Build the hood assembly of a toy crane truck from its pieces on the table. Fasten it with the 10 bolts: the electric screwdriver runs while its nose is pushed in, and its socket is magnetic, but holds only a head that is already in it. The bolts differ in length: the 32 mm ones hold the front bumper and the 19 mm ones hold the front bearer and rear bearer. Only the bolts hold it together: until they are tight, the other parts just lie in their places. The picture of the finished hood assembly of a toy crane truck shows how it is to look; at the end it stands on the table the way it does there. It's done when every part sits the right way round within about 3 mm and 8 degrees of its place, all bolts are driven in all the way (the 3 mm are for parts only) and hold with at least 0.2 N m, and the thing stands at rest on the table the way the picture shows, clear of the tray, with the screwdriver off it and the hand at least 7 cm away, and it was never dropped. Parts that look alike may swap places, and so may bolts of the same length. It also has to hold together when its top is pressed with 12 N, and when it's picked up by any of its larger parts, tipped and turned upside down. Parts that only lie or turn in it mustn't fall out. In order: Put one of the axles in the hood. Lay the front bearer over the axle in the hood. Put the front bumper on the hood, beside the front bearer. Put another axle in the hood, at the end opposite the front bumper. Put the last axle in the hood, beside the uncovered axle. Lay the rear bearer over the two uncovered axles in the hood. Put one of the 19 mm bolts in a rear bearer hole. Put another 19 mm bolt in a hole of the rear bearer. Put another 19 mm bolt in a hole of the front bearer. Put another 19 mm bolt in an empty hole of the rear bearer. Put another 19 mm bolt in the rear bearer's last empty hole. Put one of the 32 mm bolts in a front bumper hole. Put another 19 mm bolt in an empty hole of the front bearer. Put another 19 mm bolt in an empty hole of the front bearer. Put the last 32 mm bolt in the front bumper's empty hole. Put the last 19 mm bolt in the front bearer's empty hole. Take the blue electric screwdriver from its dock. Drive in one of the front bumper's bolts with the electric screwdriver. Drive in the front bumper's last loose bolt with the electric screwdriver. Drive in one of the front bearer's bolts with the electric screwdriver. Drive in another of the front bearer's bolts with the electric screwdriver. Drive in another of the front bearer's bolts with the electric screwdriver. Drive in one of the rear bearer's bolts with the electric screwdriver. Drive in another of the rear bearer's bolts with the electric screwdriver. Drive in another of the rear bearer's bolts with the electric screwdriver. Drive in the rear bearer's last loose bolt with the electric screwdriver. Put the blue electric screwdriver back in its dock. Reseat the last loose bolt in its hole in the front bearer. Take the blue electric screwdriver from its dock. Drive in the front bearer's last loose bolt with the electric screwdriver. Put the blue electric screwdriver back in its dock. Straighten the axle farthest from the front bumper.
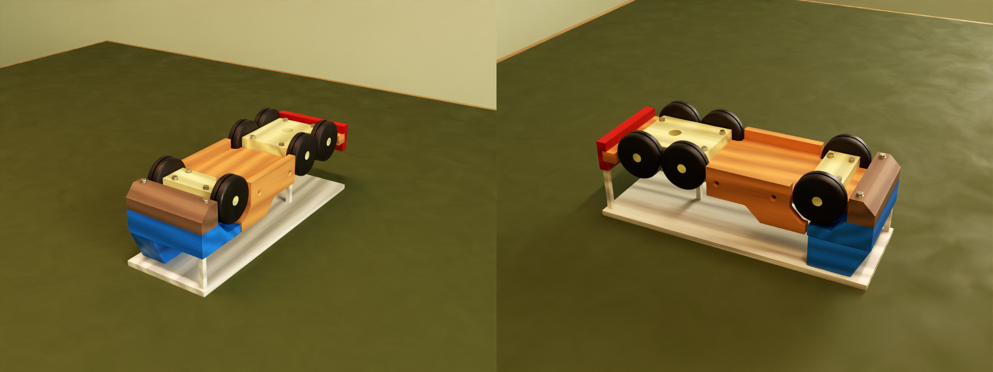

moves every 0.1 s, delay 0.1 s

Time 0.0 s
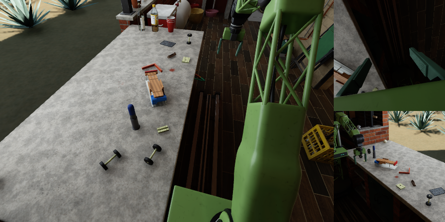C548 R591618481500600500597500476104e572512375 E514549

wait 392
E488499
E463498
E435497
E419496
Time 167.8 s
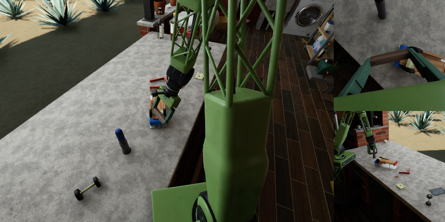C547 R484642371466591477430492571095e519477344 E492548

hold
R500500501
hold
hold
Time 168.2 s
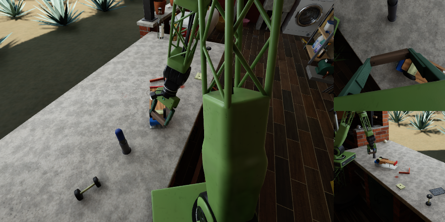C547 R484642371466591476429492570095e518477344 E492548

R500500499500499499500
R498499489499488499500
R495497477497476499500
R494496472496471498500
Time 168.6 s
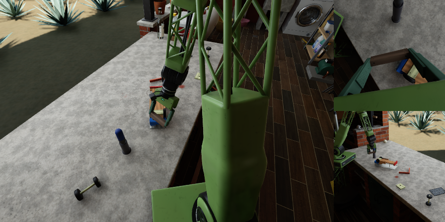C547 R483641366472591469417494556095e515477343 E492548

R496496473496471498500
R497496478496475498500
R498497483497480498500
R499498489498486498500
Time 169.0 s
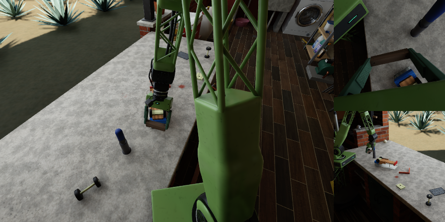C547 R482640356490590457402499521095e508477341 E492548

R499499493499491499500
hold
R500500499
hold
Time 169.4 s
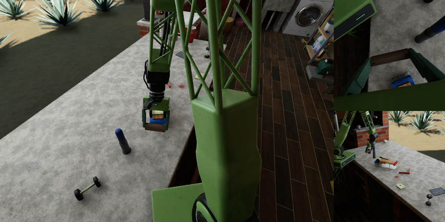C547 R482639354494589456401500514095e506477340 E492548

hold
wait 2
B506497504
B516490512
R500500501 B528481521
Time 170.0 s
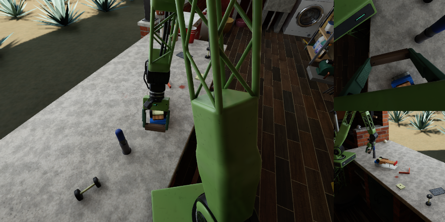C547 R482639354494590456401500514095e506477339 E492548

B538475528
B545470533
B548466536
B547464536
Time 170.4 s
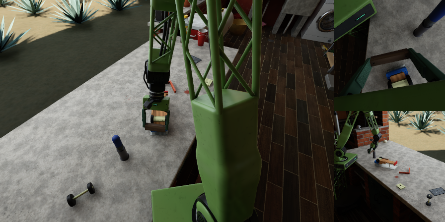C547 R481639354494590456401500514095e506477340 E492548

B543465534
B536469530
B528475524
B518484516
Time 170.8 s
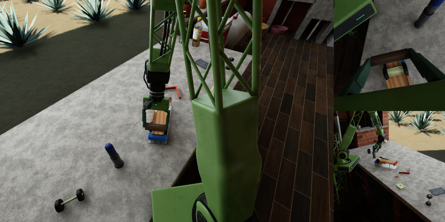C547 R481639354494589456401500514095e506477340 E492548

B507493507
hold
hold
hold
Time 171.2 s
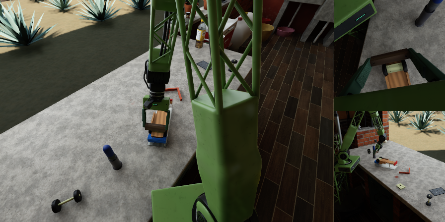C547 R482639354494590456401500514095e506477340 E492548

hold
hold
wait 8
R500503500
R500507501501500501500
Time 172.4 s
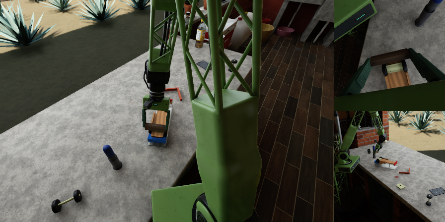C547 R481640354494590456401500514095e506477340 E492548

R500514501
R500522500501500500500
R499525500
R500523500499500499500
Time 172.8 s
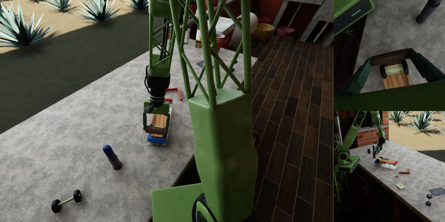C547 R481648354493590457401499514095e502482348 E492548

R500519500
R499517500
R500514499
R500509500
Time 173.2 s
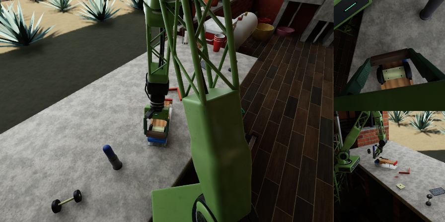C547 R481656354494590456401500513095e498487356 E492548

R500505501
hold
hold
hold
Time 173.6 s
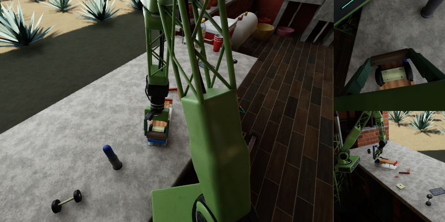C547 R481657354494590456401500513095e497488357 E492548

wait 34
R500501500
R500503499
R500506499
R500509499
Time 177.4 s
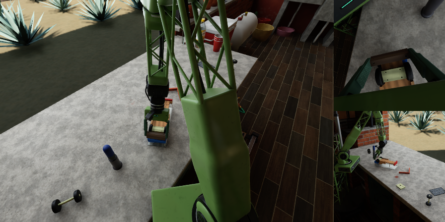C547 R481659354494590456401500514095e497489359 E492548

R501509499
R501506501499500500500
R501502503
R500500505
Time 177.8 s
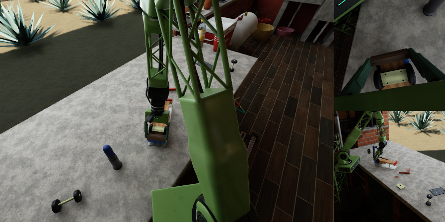C547 R482661354494589455401500513095e496492362 E492548

R501500505
R501500504
R501500503
hold
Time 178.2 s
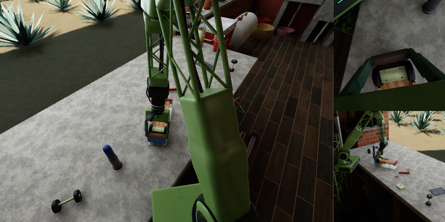C547 R482661356494589455401500513095e496492363 E492548

hold
hold
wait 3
R500502500
R500504500
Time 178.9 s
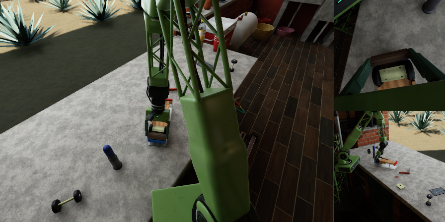C547 R482662356494589455401500514095e496492363 E492548

R500505500
R501504500
R500500500
hold
hold
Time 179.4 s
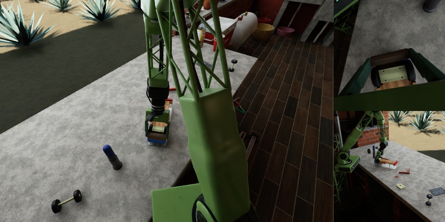C547 R482663356494589455401500513095e496493364 E492548

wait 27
R500500500500500500514
hold
hold
hold
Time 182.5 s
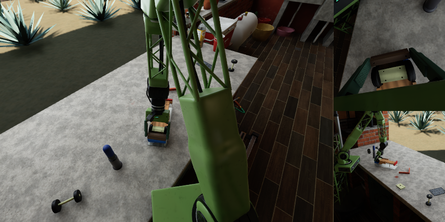C547 R482663356494589455401500513104e496493364 E492548

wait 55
R500498500
R500494500
R501487500
R500478500
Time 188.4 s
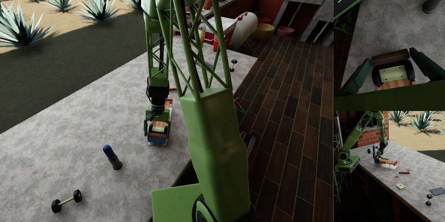C547 R482658356494589455401500514104e497490361 E492548

R501472501502500501460
R502470504504500502460
R505471509506501503460
R510475518510503505460
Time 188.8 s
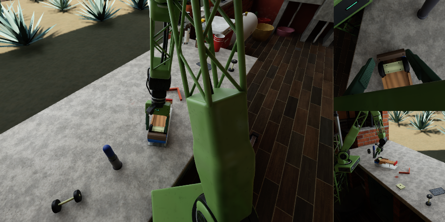C547 R483647359491591461401497514067e505480347 E492548

R517480528514503506460
R523484538517503506473
R527487544518503505500
R530488546519503504500
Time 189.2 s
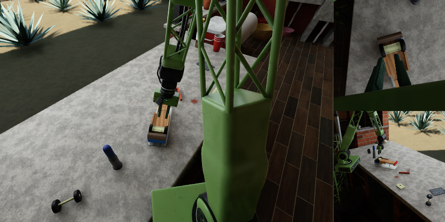C547 R494639377480597487403483516026e519473337 E492548

R531491547519502501500
R532493546518501499500
R533494547518499497500
R535494547518497494500
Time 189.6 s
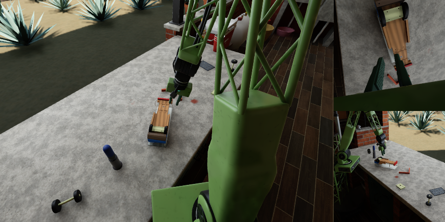C547 R506635395481598510403480512026e528471335 E492548

R535495546517495492500
R535496546516494491500
R533497543515494490500
R528499537513495489500
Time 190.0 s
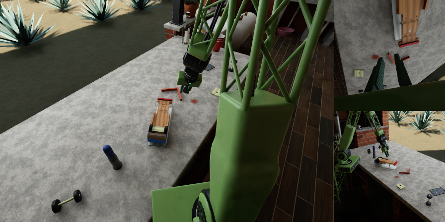C547 R522633416492594534400492499026e533472338 E492548

R523500532512495489500
R524499532511494489500
R529499537509493488500
R533500542508492487500
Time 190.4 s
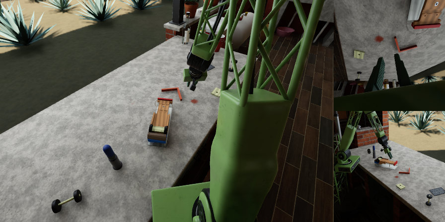C547 R534632432503588547401509489026e535475344 E492548

R535500544508493486500
R535499544509494485500
R535500544509496484500
R536501544509497484500
